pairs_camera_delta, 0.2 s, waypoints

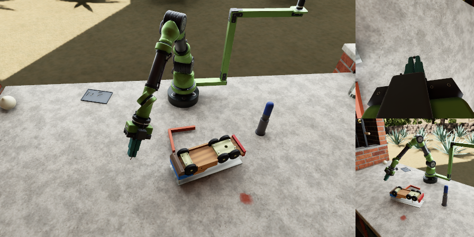R -177 133 994, -29 92 27, -86 -13 -50, 6. Camera 1685, 1 -70 -71

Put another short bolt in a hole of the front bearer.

position x=+51 y=+4 z=-13 rotation rx=+0.0 ry=+5.3 rz=-3.8 grip=-6
